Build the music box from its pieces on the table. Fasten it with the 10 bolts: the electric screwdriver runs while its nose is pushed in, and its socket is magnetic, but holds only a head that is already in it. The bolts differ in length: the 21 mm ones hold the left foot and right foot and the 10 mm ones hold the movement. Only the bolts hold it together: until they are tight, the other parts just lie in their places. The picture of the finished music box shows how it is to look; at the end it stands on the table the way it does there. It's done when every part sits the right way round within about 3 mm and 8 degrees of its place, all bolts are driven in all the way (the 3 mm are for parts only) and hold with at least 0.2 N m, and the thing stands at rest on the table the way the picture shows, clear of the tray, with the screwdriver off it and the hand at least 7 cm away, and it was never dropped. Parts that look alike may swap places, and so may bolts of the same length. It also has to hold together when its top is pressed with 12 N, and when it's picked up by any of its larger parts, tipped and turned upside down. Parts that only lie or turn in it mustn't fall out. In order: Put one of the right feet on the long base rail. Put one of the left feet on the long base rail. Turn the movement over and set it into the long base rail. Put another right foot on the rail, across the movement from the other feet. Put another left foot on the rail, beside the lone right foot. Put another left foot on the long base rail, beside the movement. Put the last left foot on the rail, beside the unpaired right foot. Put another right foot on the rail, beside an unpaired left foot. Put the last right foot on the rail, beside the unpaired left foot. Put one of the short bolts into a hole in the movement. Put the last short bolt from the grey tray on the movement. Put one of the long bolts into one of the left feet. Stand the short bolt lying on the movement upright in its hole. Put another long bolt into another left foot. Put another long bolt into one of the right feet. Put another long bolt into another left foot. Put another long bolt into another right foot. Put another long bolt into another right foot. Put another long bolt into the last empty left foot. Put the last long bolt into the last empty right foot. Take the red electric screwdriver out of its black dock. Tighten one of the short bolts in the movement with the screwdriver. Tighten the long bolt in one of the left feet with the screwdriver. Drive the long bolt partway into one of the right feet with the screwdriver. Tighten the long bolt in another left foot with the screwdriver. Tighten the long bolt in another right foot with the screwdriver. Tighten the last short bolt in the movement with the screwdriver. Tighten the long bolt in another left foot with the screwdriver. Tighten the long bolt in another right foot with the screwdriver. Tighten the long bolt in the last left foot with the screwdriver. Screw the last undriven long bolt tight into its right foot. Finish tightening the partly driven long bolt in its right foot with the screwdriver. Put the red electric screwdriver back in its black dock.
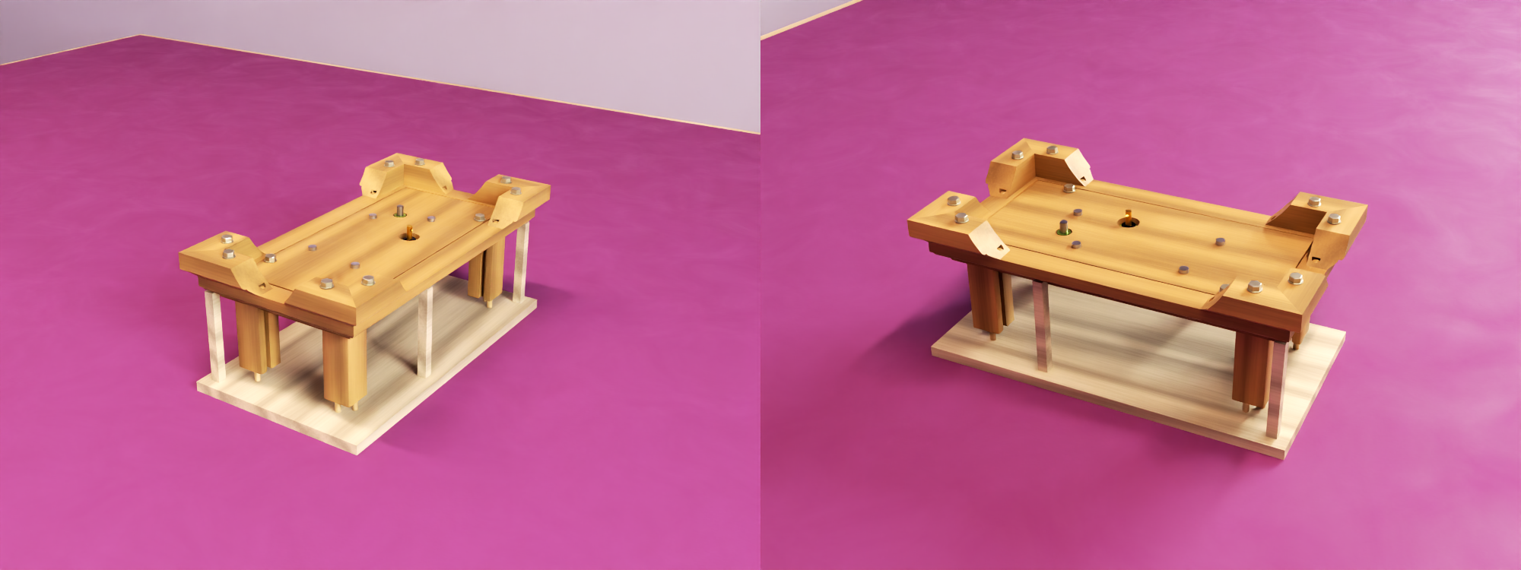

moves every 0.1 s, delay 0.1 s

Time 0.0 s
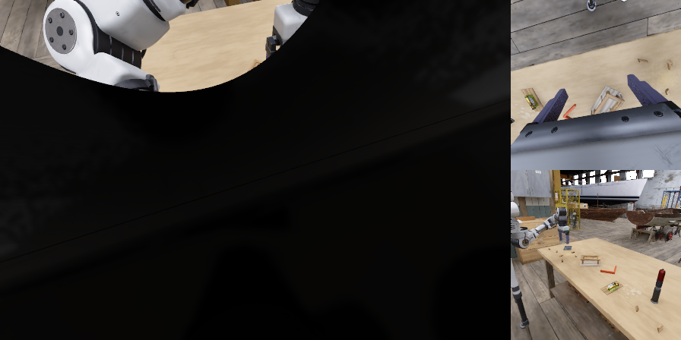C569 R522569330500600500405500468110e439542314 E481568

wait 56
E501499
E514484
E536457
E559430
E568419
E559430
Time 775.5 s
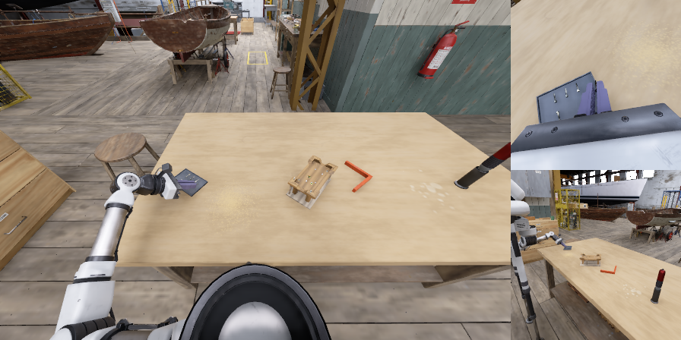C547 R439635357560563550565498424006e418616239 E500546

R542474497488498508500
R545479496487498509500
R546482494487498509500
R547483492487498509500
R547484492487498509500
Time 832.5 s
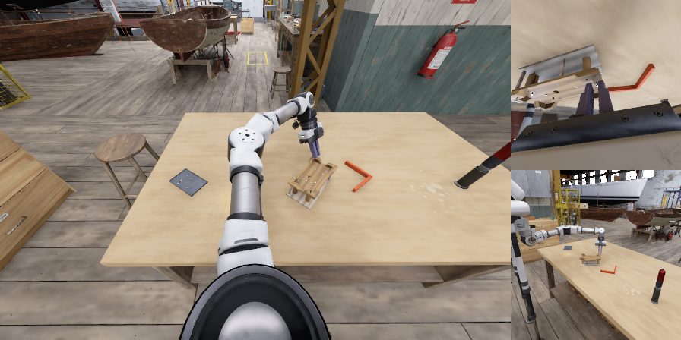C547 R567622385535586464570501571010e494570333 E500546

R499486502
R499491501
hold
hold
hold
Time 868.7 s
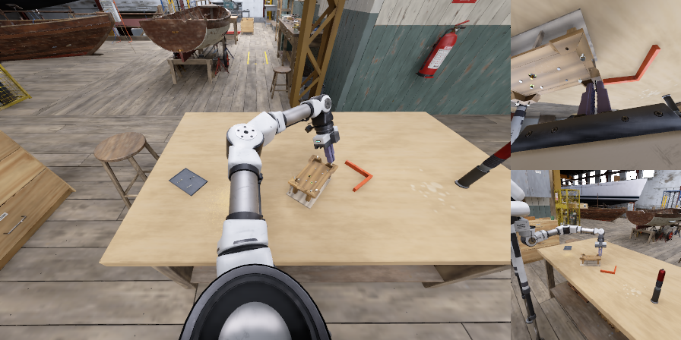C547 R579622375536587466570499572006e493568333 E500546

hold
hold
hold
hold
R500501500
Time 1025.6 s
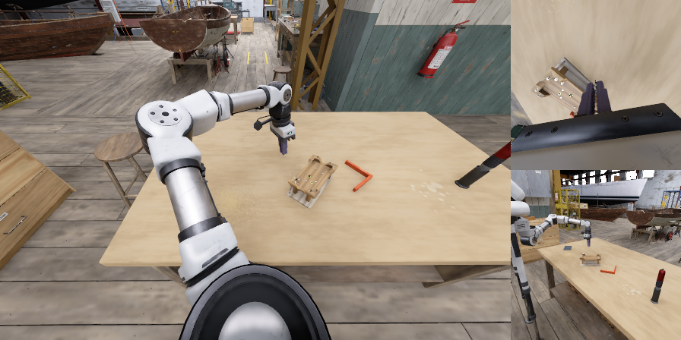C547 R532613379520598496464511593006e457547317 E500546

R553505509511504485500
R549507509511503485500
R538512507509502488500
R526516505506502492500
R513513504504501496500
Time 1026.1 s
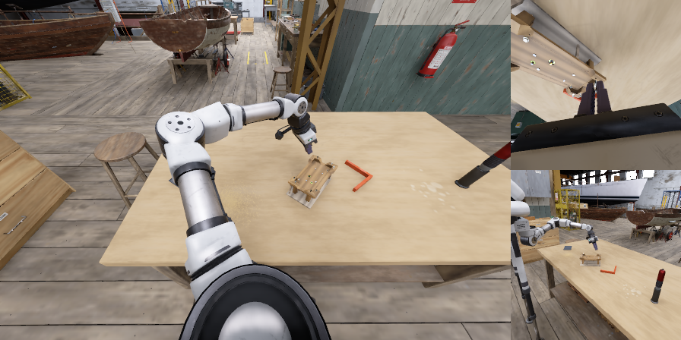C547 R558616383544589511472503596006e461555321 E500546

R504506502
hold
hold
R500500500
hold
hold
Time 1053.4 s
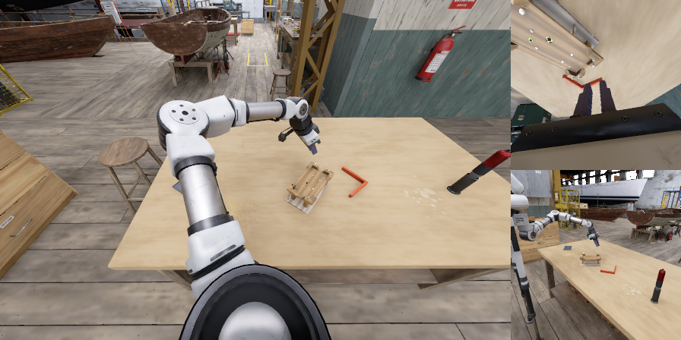C547 R561615384549586511473503596015e464548320 E500546

R500479500e498478504
R500487500e498485504
R500494500
R500499500
hold
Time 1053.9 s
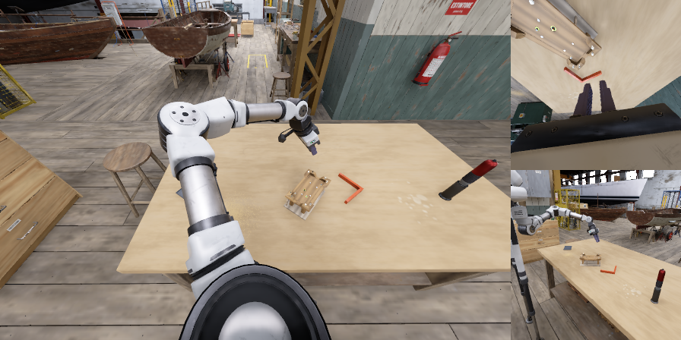C546 R561616384549586511473503596015e463549321 E500546

hold
hold
hold
hold
B500499500
B500496500
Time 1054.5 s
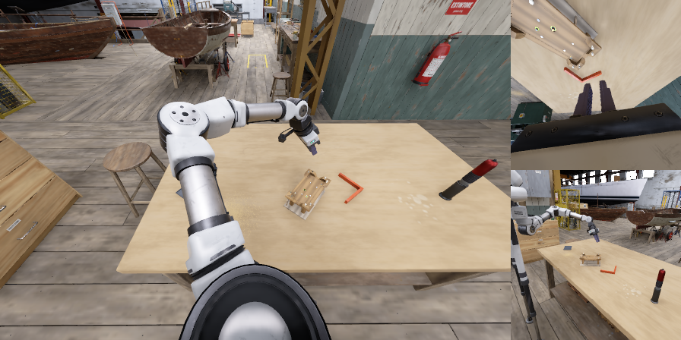C547 R561616384549586511473503596015e463549320 E500546

B500492500
B500488500
B500485500
B500481500
B500478500
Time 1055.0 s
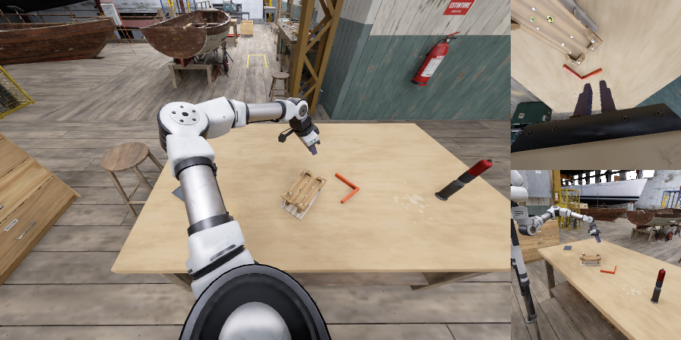C547 R561616384550586511473503596015e464549321 E500546

B500474500
B501471499
B501468499
B500466500
B500463500
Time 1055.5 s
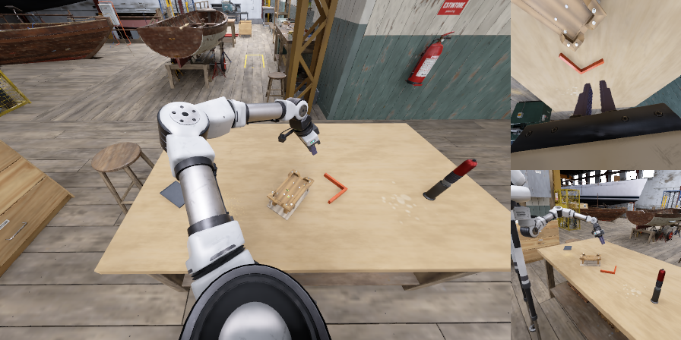C547 R561616384550586511473503596015e462549320 E500546

B500461500
B500459499
B500458499
B501457500
B501456500
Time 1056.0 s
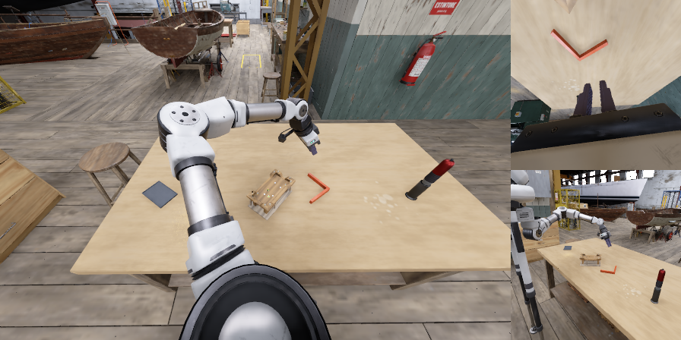C547 R561616384549586511473503596015e461549320 E500546

B501455500
B500455499
B500455499
B500455499
B501456500
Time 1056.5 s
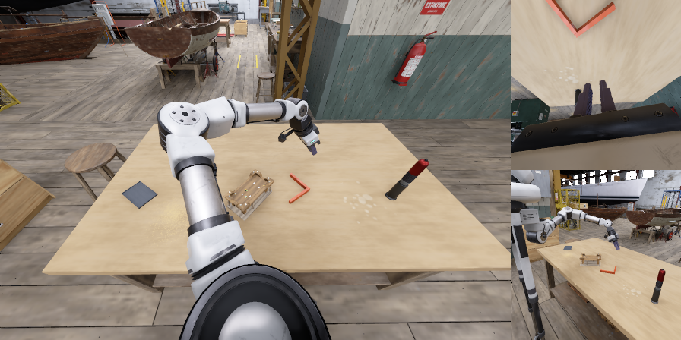C546 R561616384549586511473503596015e461549321 E500546

B501458500
B500459500
B500461500
B500463500
B500465499
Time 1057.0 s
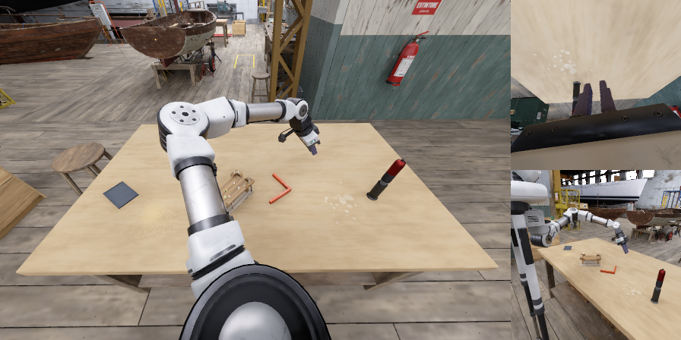C546 R561616384549586511473503596015e461549321 E500546

B500468499
B501471500
B501474500
B500477500
B500481500
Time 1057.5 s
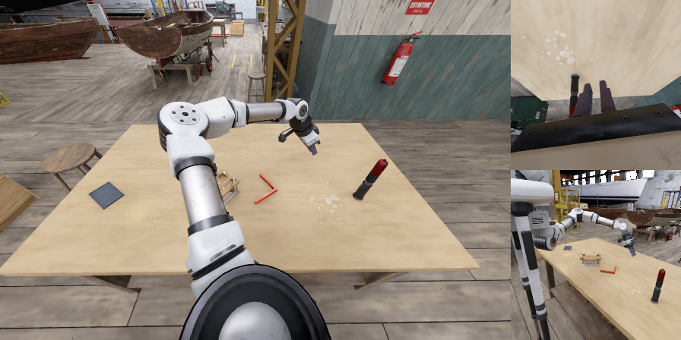C547 R561616384549586511473503596015e462549320 E500546

B500484500
B500488500
B500492500
B500496500
hold
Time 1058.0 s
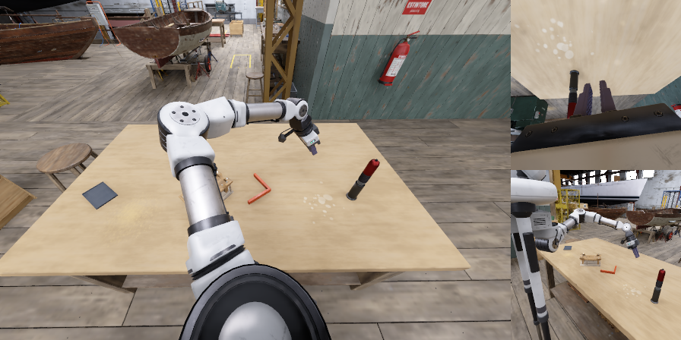C547 R561616384549586511473503596015e463549320 E500546

hold
hold
hold
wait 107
R501497500500500500505
R505487499500501501500
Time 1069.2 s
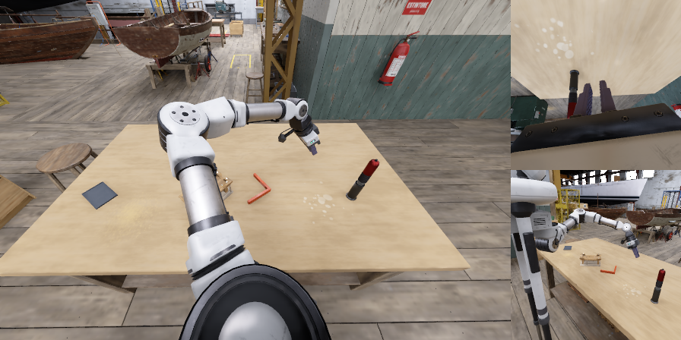C547 R561616384549586511473503596015e463549320 E500546

R512477496501502504536
R525472490501505508500
R536474484501508511539e539482506
R543479484501509513500e545493511
R545485484501510513500
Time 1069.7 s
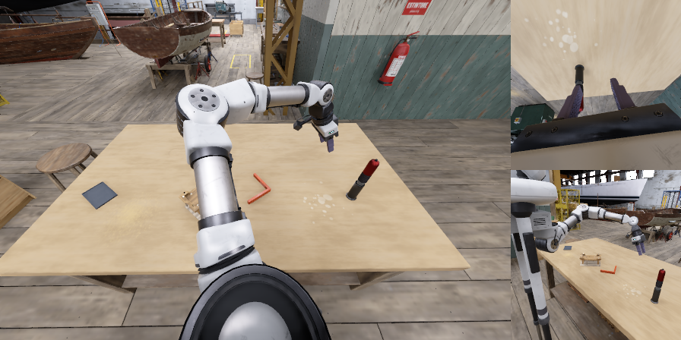C546 R573604379539592509481499598059e474541322 E500546

R548489484501510513500e556503511
R549493483500510513500
R550497483500510513500
R548501483500510513500
R546505483499510513500
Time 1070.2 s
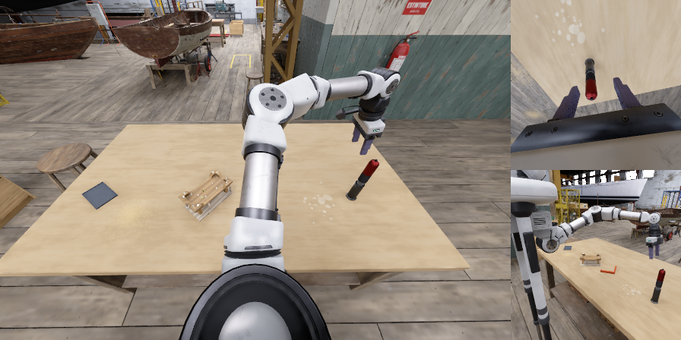C547 R601600369515599503503496600062e513543325 E500546

R541510484498510512500
R531516488499508509500
R518516493500505506500
R507510498
hold
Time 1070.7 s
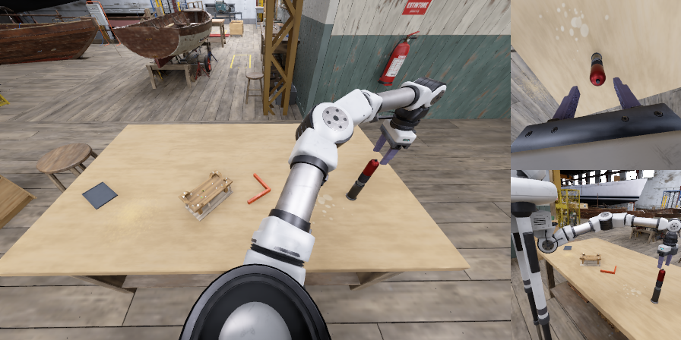C547 R615606363500600500515500599062e535550321 E500546

R500500500
hold
hold
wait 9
R500500500500500500490
R500507501
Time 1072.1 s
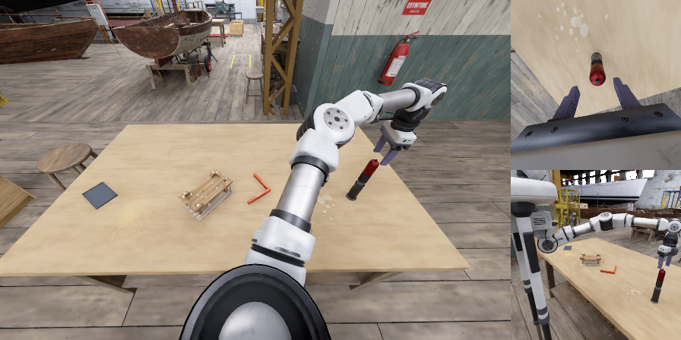C547 R615606364500600500515500599062e535550321 E500546

R501517503
R500525503
R499528502
R498529502
R499529501
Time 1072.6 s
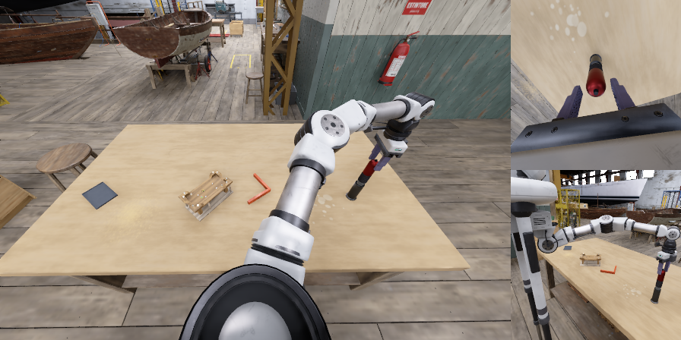C547 R615617365500600500515500599052e535554323 E500546

R499526500
R499521500
R500514501
R500508500500500500460
R500503500500500500460
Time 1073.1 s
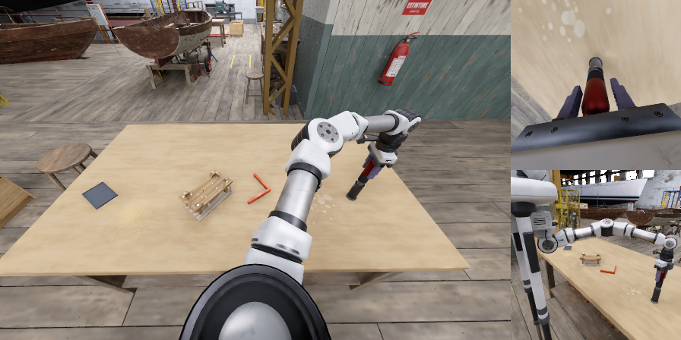C547 R615629365500600500515500599052e535560324 E500546

R500501500500500500460
hold
R500500500500500500463
hold
hold
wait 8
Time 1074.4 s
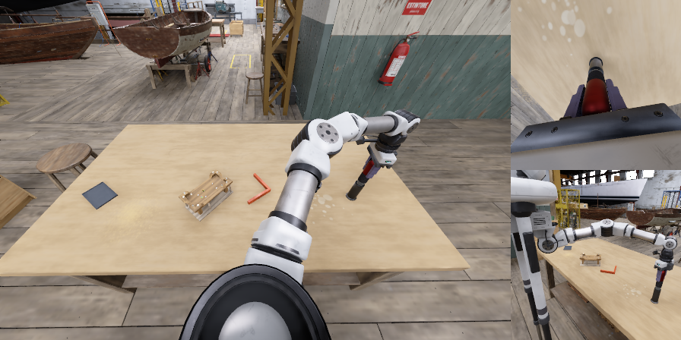C547 R615629365500600500515500599036e535560324 E500546

hold
hold
Re499504501
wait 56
R500496500
R500490500
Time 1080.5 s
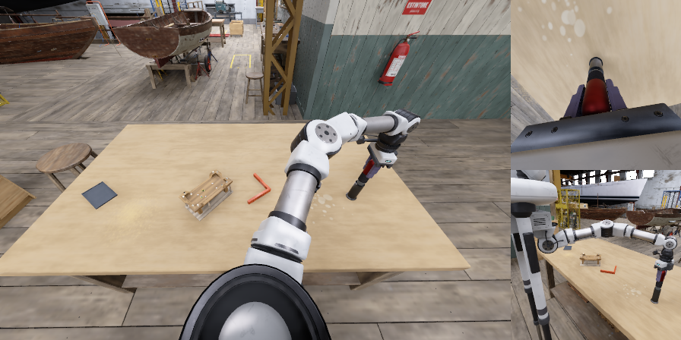C547 R615629365500600500515500599036e534561325 E500546

R500478499
R500466498
R500455499
R500449499
R494448500
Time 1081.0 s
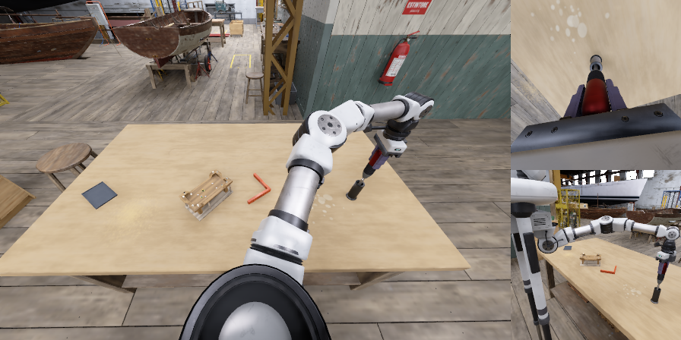C547 R615613364500600500515500599036e534555323 E500546

R484452501
R470462502
R458473501
R451482500
R448487498499500500500e445492508
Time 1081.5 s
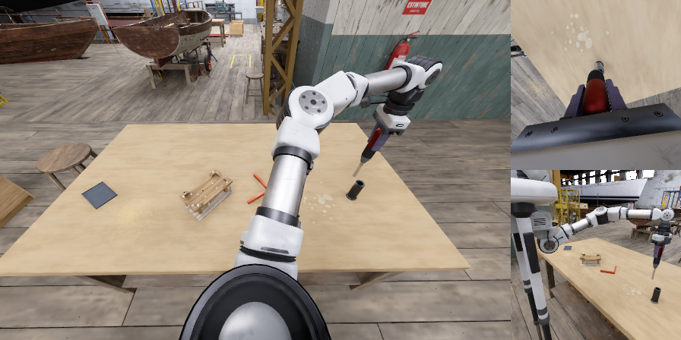C547 R600593365500600501515499599036e523543323 E500546

R448490498e445500508
R447492500e447504506
R448493501
R448494502
R447495503
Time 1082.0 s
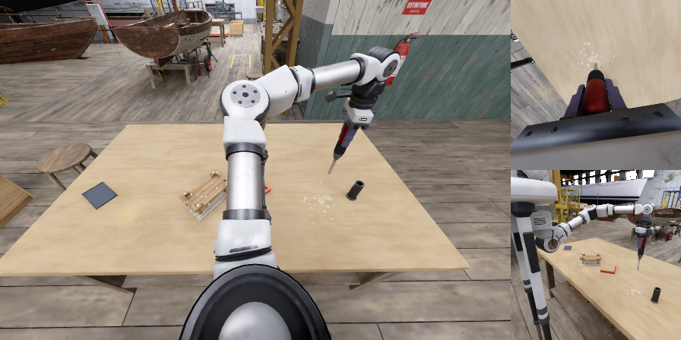C547 R573589365500600500515500599036e495541325 E500546

R446497501
R446499501
R446500502e457503487
R447501503
R448501502
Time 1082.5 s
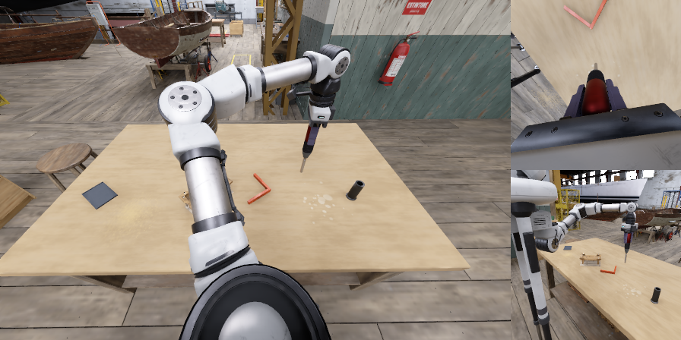C547 R544588366500600500515500599036e470539319 E500546

R447501501
R446501501
R446502501
R447503501
R447506500
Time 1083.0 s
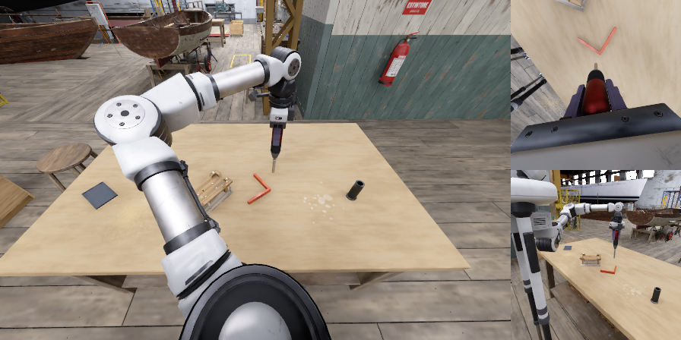C547 R515590367500600500515500599036e450541308 E500546

R447508500e471511479
R447508500
R447506500
R447508500
R448510500
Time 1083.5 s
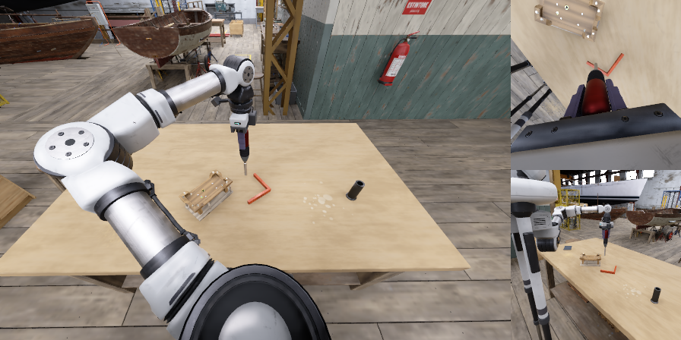C547 R486594367500600500515500599036e434546296 E500546

R452515500
R456519499
R467520498
R479519499
R491513500
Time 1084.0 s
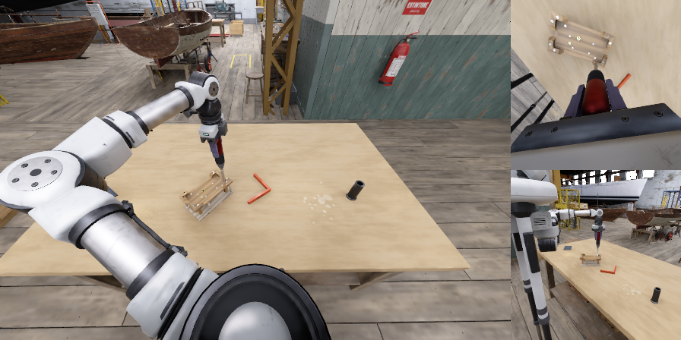C547 R464605367500600500515500599036e424553286 E500546

hold
hold
hold
hold
hold
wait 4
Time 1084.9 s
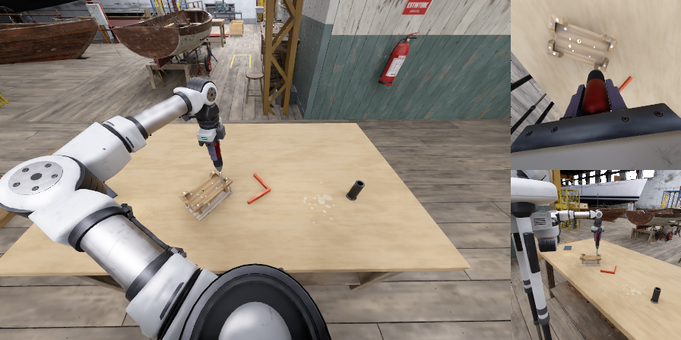C547 R463606367500600500515500599036e424554286 E500546

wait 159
R499500500
R497503500
R495505501
R497505501
R499505500
R500504500
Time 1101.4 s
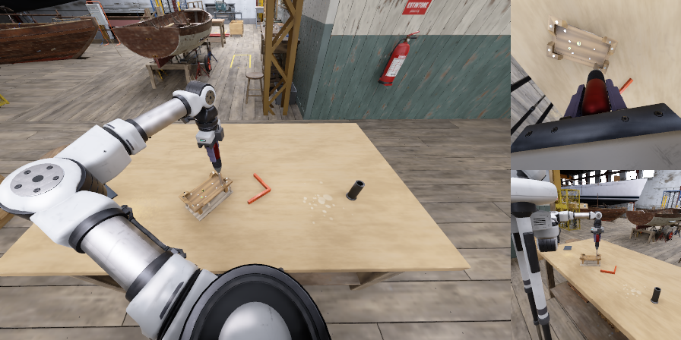C547 R461609367500600500515500599036e423555285 E500546

R500503500
R500502500
R500501499
R500500499
R500500500
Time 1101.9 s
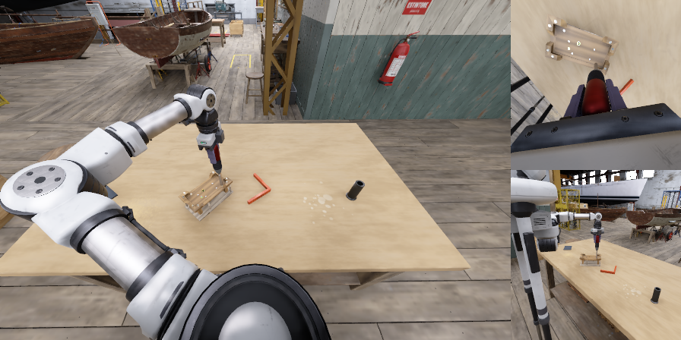C547 R461611367500600500515500599036e423556285 E500546

R500501500
hold
hold
hold
hold
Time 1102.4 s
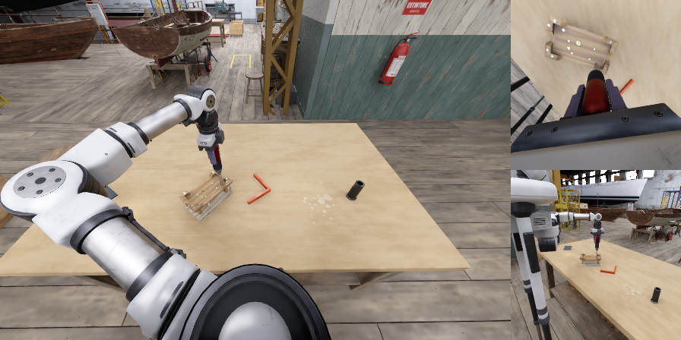C547 R461611367501600500515500599036e423556285 E500546

hold
Re504488500
Re504488500
hold
hold
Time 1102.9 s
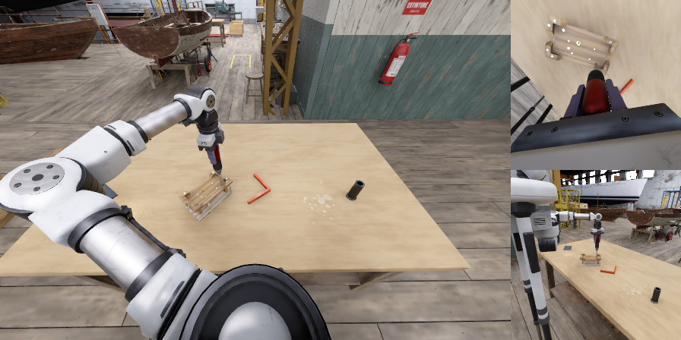C547 R461611367501600500515500599036e423554285 E500546

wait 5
R500500500
R500501500
R500502500
R500503500
hold
hold
R500503500
hold
hold
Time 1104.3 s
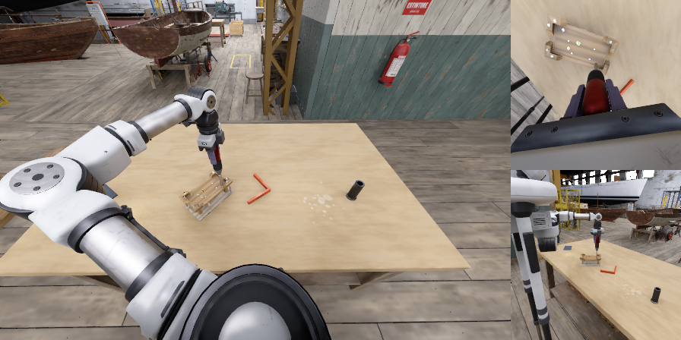C546 R462612367500600500515500599036e423554285 E500546

hold
R500503500
hold
hold
hold
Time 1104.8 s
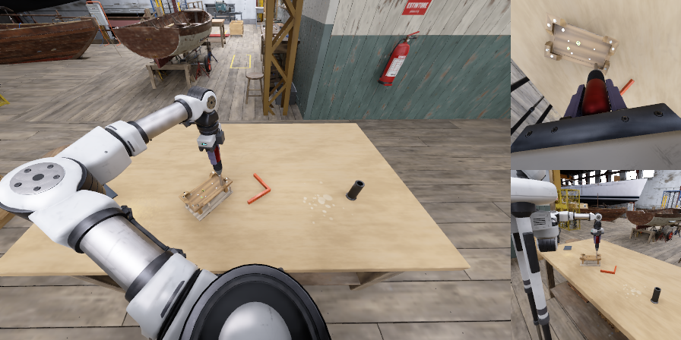C546 R462612367500600500515500599036e423554285 E500546

R499503500
hold
hold
R500503500
hold
